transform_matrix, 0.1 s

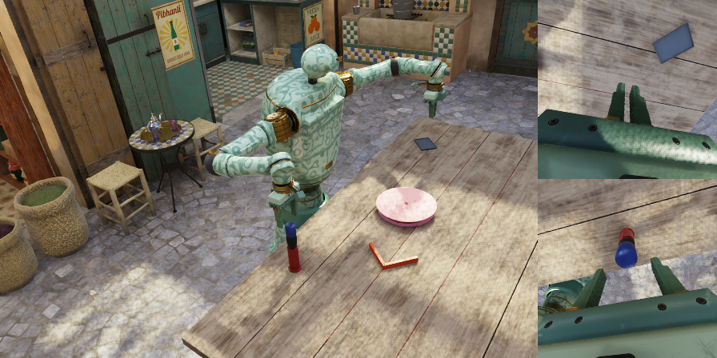R 335 -537 229, 0 0 -100, -1 -100 0, 70. L 461 392 241, 0 0 -100, 1 100 0, 9. Base. Camera 1136 -1468 1173, -57 62 -54, 78 62 -11
right matrix: 1.000 -0.012 0.005 0.335 -0.012 -1.000 0.001 -0.537 0.005 -0.001 -1.000 0.229; gripper: 0.070
left matrix: -1.000 0.008 0.003 0.461 0.008 1.000 0.001 0.392 -0.003 0.001 -1.000 0.241; gripper: 0.009
base: 0.000 0.000 0.000

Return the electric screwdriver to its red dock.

right matrix: 1.000 -0.013 0.000 0.317 -0.013 -1.000 0.002 -0.539 0.000 -0.002 -1.000 0.251
left matrix: -1.000 0.008 0.003 0.461 0.008 1.000 0.000 0.392 -0.003 0.000 -1.000 0.241; gripper: 0.010
